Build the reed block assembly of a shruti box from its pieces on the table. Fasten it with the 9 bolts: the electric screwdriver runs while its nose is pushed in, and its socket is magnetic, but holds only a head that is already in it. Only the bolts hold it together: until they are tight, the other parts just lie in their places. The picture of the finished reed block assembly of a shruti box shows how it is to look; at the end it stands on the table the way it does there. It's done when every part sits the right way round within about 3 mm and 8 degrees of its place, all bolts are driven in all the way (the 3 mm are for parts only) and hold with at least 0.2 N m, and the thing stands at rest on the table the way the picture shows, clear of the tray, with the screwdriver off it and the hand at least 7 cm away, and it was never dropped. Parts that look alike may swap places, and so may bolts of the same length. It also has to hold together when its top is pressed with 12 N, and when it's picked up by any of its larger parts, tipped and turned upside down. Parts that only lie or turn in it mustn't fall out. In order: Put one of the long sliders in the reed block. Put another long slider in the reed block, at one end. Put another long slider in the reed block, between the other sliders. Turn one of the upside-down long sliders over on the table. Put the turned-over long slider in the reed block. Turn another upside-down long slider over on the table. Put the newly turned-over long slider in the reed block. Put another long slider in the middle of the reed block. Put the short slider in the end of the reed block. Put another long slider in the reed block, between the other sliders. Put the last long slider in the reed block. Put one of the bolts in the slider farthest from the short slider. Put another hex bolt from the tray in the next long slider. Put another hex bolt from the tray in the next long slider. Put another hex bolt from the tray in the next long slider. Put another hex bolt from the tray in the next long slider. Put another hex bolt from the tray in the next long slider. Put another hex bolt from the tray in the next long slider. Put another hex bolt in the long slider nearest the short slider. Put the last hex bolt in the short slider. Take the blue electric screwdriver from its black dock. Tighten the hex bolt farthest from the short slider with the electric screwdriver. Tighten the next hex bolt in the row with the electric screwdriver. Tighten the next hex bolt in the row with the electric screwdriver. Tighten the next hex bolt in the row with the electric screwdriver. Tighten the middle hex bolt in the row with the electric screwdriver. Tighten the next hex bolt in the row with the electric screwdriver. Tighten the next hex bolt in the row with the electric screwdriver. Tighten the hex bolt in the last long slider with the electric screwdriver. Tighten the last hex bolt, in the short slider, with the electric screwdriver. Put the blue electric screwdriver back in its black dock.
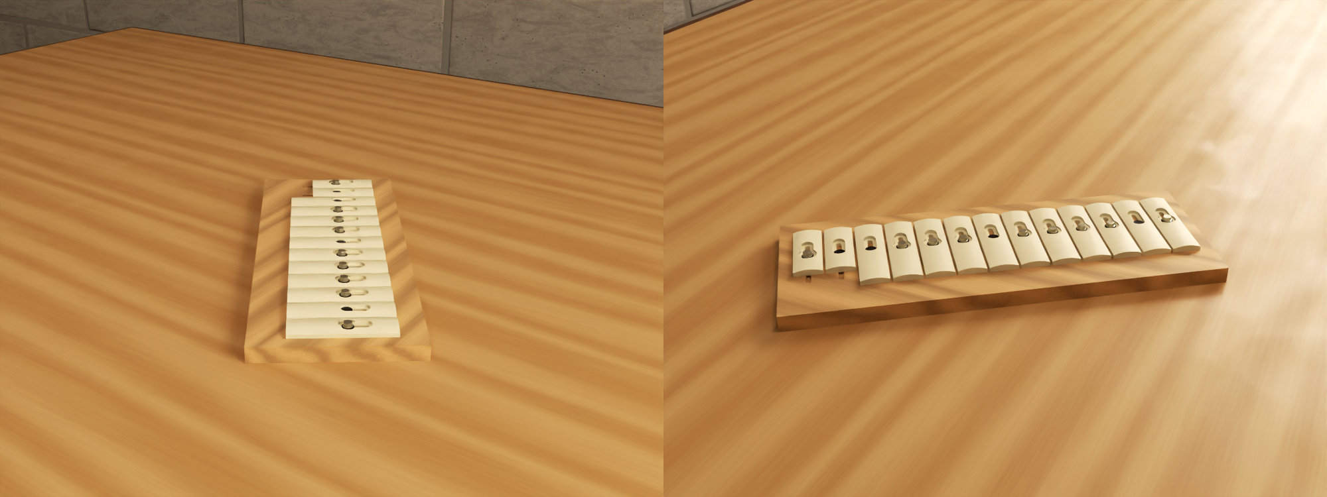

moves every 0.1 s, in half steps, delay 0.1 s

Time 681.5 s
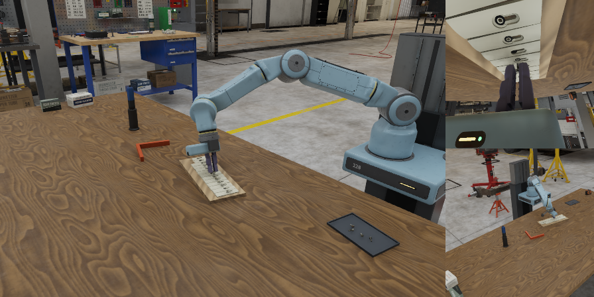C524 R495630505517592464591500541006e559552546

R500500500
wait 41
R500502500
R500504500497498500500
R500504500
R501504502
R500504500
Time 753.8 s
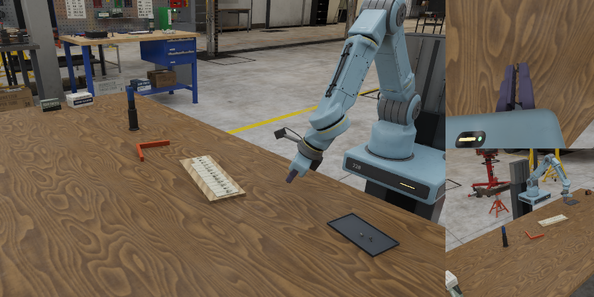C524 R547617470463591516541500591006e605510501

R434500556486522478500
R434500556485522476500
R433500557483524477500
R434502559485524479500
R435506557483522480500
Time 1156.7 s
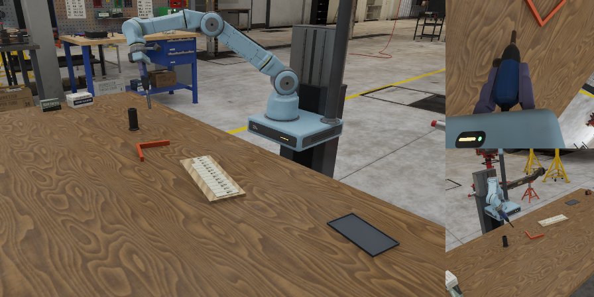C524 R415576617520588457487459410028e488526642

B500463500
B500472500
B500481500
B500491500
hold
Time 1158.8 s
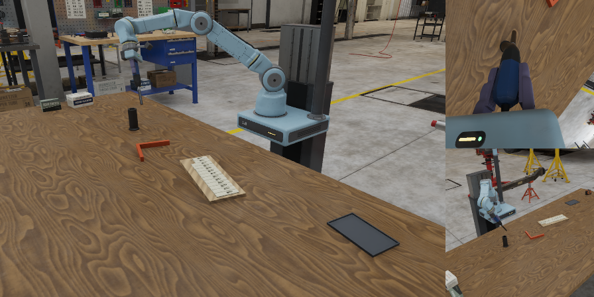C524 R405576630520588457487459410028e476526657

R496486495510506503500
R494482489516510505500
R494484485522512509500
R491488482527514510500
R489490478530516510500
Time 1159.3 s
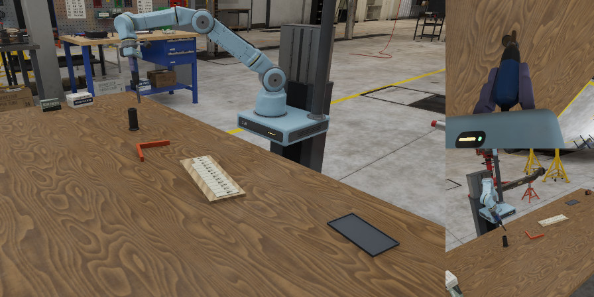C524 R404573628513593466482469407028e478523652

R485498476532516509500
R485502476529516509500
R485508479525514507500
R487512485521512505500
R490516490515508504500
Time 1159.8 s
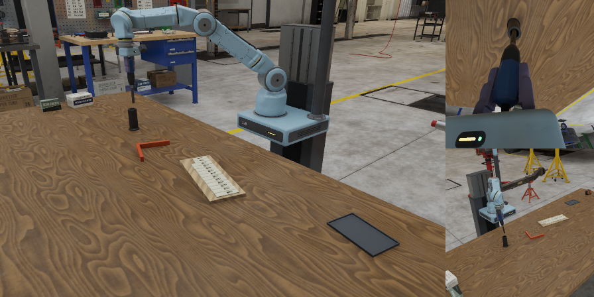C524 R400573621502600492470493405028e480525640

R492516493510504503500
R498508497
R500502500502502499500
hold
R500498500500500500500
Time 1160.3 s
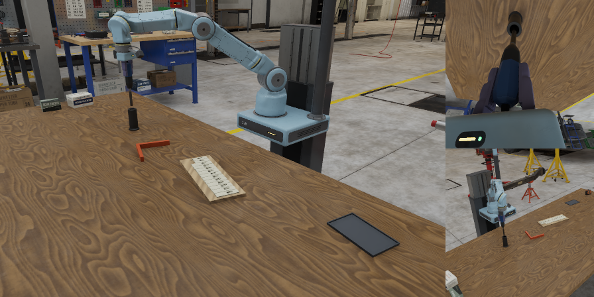C524 R399577620500600500466500406028e479528636

hold
hold
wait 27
R500502500
R502510499
R502522499
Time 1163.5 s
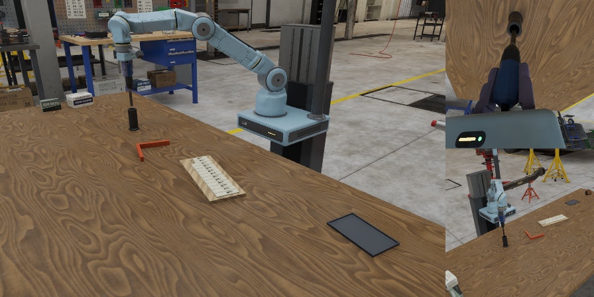C524 R399577620500600500466500406028e479528636

R502528499
R502534499
R502538499
R500544500
R500546500
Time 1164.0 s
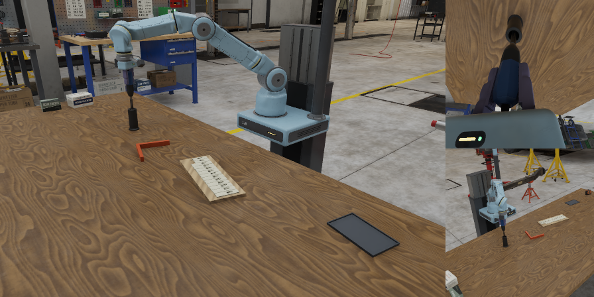C524 R399587619500600500466500406028e479528635

R501546502
R502542499
R500538500
R500528500
R501518502
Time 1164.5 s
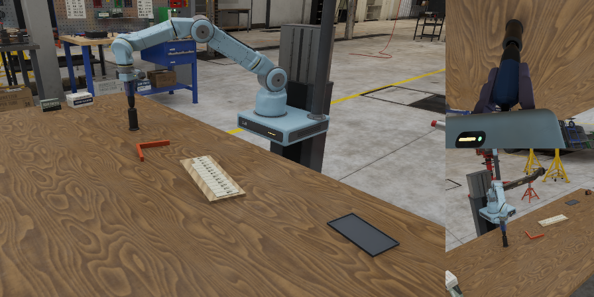C524 R399599619500600500466500406028e477530634

R501510502
R500508500
R500508500
R500508500
hold
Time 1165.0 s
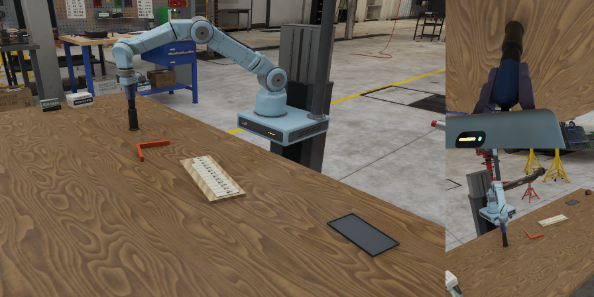C524 R399602620500600500466500406028e477531634

R500502500500500500515
R500500500500500500511
hold
hold
hold
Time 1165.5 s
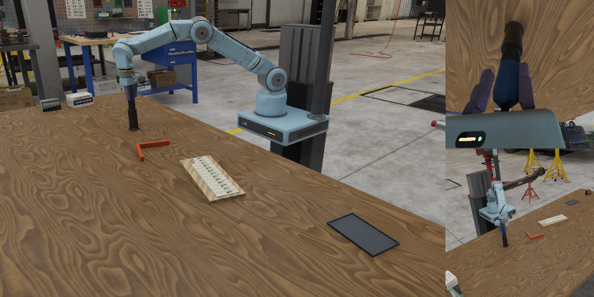C524 R399602620500600500466500406039e477531634

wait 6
R500496497
R499492496
R499480496
R499466498
R500450500
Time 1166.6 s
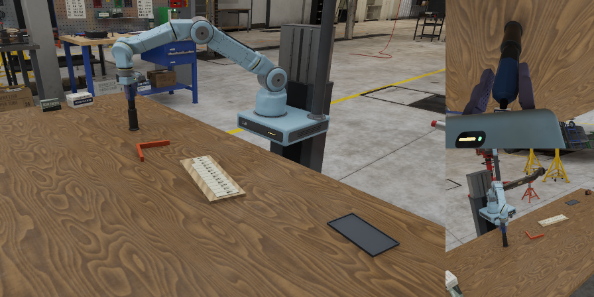C524 R399600619500600500466500406039e477531634

R500442500
R499440498
R499440498
R500450500
R500466500
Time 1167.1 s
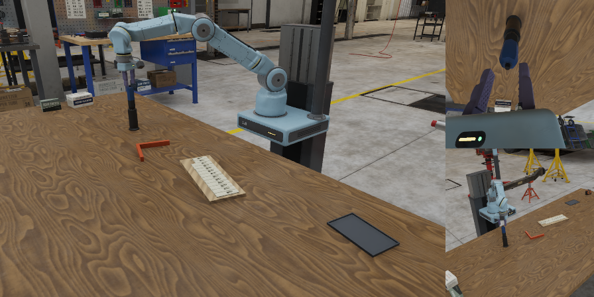C524 R398585619500600500466500406040e478529635

R500482500
R500492500
hold
hold
hold
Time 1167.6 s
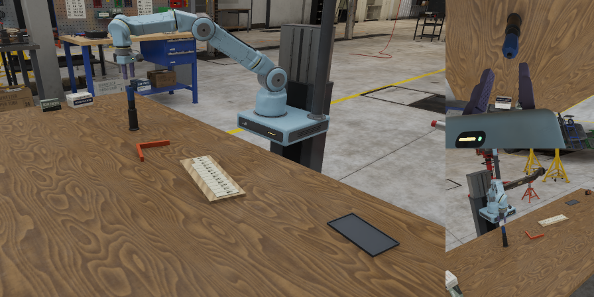C524 R399580619500600500466500406040e478528635

hold
hold
hold
hold
hold
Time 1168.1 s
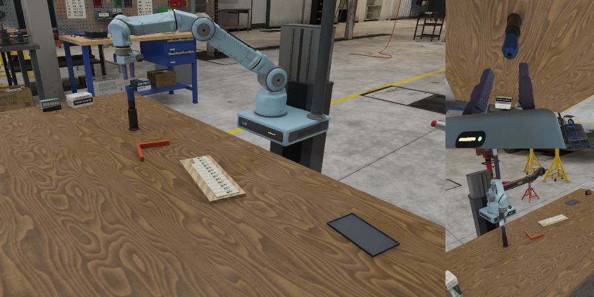C524 R399580619500600500466500406039e478528635

hold
hold
hold
hold
hold
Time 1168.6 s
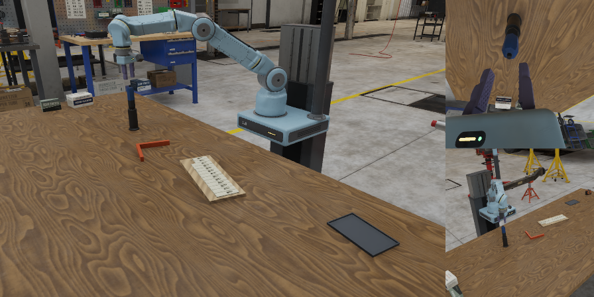C524 R399580619500600500466500406039e478528635

done
